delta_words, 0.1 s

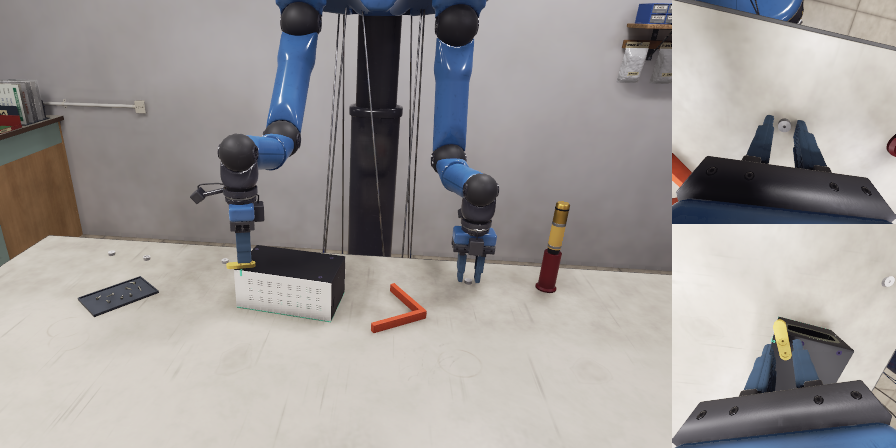R -192 482 959, 0 100 -1, -19 1 98, 26. L 334 589 1067, 0 100 1, 99 0 -11, 30. Base. Camera 609, 1 39 92, 100 -1 0

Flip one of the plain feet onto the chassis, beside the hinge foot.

R right 0 L down 2 B500500500
